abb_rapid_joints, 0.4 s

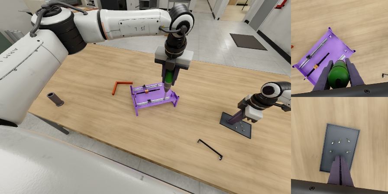R joints 76 46 -91 68 85 -76 127, 548 -356 15, 0 0 -100, -97 25 0, 2. L joints 100 16 -93 82 -91 85 -119, 542 36 214, 21 -2 -98, -9 -100 0, 37. Torso joints 338. Base. Head 18 50. Camera 143 24 543, 61 20 -76, 32 -95 0
T_ROB_R: MoveAbsJ [76.0,46.3,-91.0,68.3,85.1,-76.1,127.2], vmax, fine, tool0;
T_ROB_R: g_MoveTo 1.7;
T_ROB_L: MoveAbsJ [100.4,16.1,-92.9,82.3,-90.7,85.3,-118.7], vmax, fine, tool0;
T_ROB_L: g_MoveTo 36.7;
Set_torso [338.1];
Set_base [0.0,0.0,0.0];
Set_head [18.4,49.7];

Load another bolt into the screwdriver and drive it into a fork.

T_ROB_R: MoveAbsJ [75.9,46.2,-91.0,68.1,85.2,-75.9,127.1], vmax, fine, tool0;
T_ROB_R: g_MoveTo 0.0;
T_ROB_L: MoveAbsJ [99.9,16.0,-93.2,82.4,-91.1,84.9,-118.5], vmax, fine, tool0;
T_ROB_L: g_MoveTo 0.0;
